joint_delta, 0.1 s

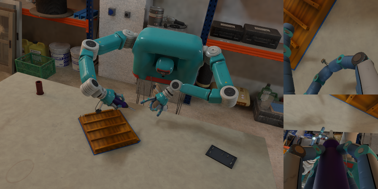R joints 83 48 -88 62 -32 93 4, 471 -187 193, -55 55 -63, -83 -45 33, 29, tips 0 -20 123, 21 0 122, 0 22 122, -21 0 122. L joints 65 35 -85 128 -147 57 -39, 320 -30 89, 26 -60 -76, -91 -41 0, 0, tips 0 5 110, 75 0 122, 0 -5 110, -75 0 122. Torso joints 424. Base. Camera 1486 69 915, -84 -12 -53, -21 97 12

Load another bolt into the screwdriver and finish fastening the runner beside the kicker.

R470461520476548514505485t501524485i466497476m506469481r530497481 L500499500500499501500500t500496498i500500500m500507494r499500500 B500500500
